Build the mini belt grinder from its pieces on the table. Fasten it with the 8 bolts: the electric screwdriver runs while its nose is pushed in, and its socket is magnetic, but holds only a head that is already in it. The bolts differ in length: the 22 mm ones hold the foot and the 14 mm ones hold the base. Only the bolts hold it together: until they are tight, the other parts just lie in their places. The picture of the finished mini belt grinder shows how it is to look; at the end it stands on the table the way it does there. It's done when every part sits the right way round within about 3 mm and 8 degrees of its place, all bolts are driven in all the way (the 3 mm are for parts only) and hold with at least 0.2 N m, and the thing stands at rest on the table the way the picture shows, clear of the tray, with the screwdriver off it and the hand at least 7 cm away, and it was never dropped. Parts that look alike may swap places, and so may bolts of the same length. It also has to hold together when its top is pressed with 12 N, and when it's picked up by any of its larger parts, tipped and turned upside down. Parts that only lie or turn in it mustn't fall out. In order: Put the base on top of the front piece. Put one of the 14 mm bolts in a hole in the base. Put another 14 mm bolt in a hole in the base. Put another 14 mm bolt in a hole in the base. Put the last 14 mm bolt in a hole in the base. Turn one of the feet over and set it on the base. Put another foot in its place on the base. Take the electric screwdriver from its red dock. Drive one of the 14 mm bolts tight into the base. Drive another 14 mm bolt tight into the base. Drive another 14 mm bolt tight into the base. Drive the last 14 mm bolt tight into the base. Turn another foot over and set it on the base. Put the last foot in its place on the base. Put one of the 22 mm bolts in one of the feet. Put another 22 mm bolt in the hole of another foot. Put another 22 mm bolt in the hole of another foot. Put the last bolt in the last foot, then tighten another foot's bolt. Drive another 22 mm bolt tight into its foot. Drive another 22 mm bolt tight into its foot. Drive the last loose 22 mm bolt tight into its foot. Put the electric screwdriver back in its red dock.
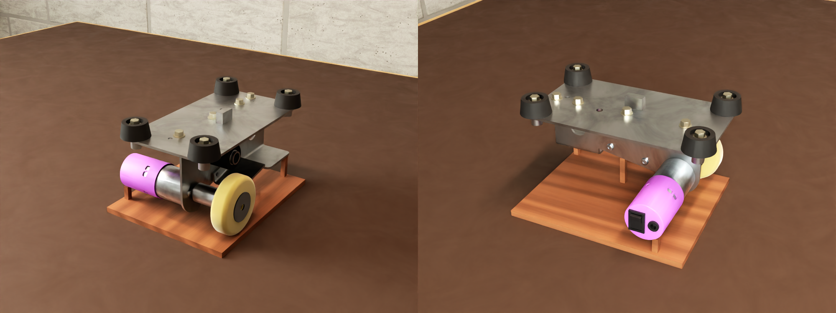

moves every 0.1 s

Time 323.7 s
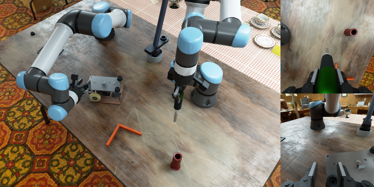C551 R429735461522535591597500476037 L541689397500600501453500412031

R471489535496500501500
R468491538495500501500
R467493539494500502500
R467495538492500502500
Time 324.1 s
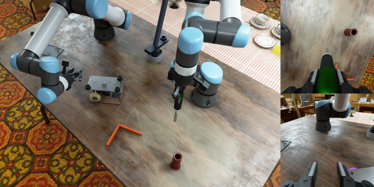C551 R416731478522540589597500475037 L541689397500600501453500412031

R467496539489499503500
R467497538488499503500
R467497538488499503500
R467499539488499503500
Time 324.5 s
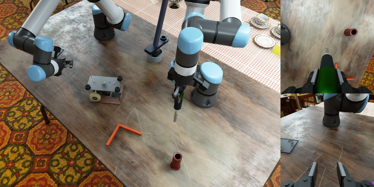C551 R401730496521554581597500475037 L541689397500600501453500412031

R467499539488499504500
R466500540488500504500
R466500540488500503500
R465501539488499503500
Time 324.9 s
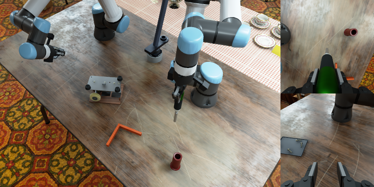C551 R387731514519568571597499475037 L541689397500600501453500412031

R466502538488499504500
R466502539488499504504
R466502539488499504500
R466503539488499504500
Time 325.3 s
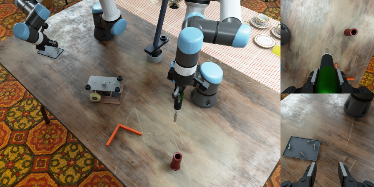C551 R373732531516580558597499475041 L541689397500600501453500412031

R467504539489499504500
R466504540489499504500
R466504539489499504500
R466505539489499504500
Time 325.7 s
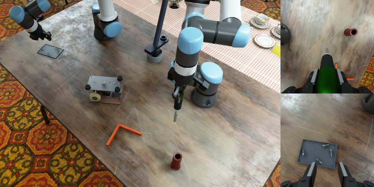C551 R358734549512589543597499475041 L541689397500600501453500412031

R466506539489499504500
R466507539489499504500
R466507539489500504500
R467508538489500503500
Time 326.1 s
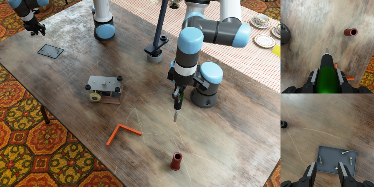C551 R344738566508596527597499475041 L541689397500600501453500412031

R467509538489499503500
R467510539489499504500
R467511540490500504500
R468513539491500503500
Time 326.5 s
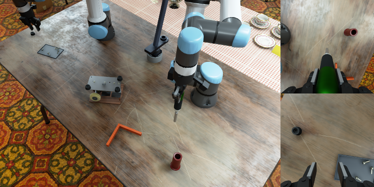C551 R330742583504599511597499475041 L541689397500600501453500412031

R468517538493500503500
R467520538494500502500
R471523533496500502500
R475527529498500502500
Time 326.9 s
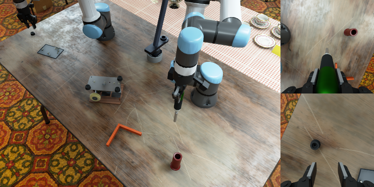C551 R317751599501600501597499475041 L541689397500600500453500412031

R482526521
R490523512499500501500
R494517505
R498512501
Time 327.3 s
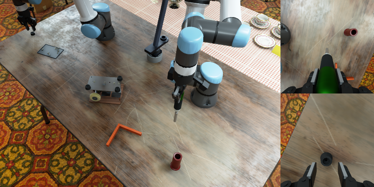C551 R312761605501600499597499475041 L541689397500600500453500412031

R499507500
hold
hold
hold
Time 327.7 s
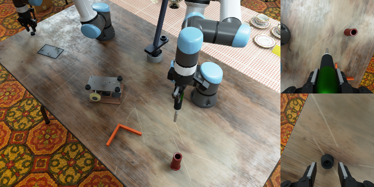C551 R312762606500600500597500475041 L541689397500600500453500412031

hold
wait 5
R500502500
R500506499
R501509499
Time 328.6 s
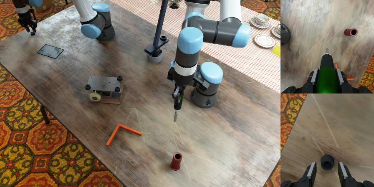C551 R312764605500600499597500475041 L541689397500600500453500412031

R501509500
R500507500
R499506500
hold
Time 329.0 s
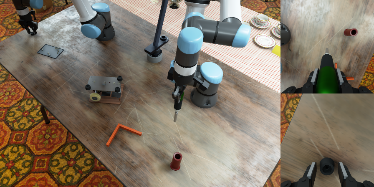C551 R312767605500600499597500475041 L541689397500600500453500412031

R500502500
R500500500500500500460
hold
hold
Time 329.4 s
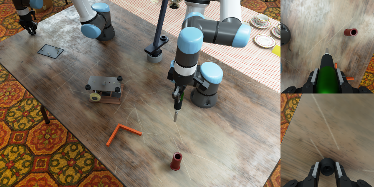C551 R312767605500600499597500475027 L541689397500600500453500412031

hold
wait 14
R500495500
R500488500
R504479496
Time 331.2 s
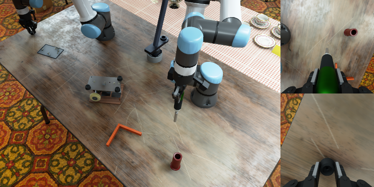C551 R312765605500600500597500475027 L541689397500600500453500412031

R509471491
R517467483
R525467475
R531471469
